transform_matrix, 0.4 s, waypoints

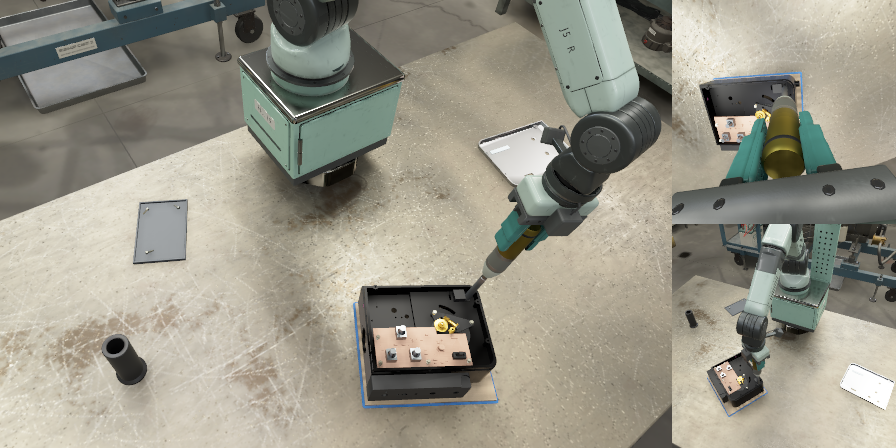R 489 18 240, -11 -9 -99, 43 89 -13, 33. Camera 662 -489 829, -46 40 -80, 57 82 8
matrix: -0.896 0.429 -0.110 0.489 0.439 0.894 -0.090 0.018 0.060 -0.129 -0.990 0.240; gripper: 0.033

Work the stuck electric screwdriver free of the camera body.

matrix: -0.901 0.425 -0.088 0.486 0.433 0.894 -0.112 0.019 0.031 -0.139 -0.990 0.241; gripper: 0.000
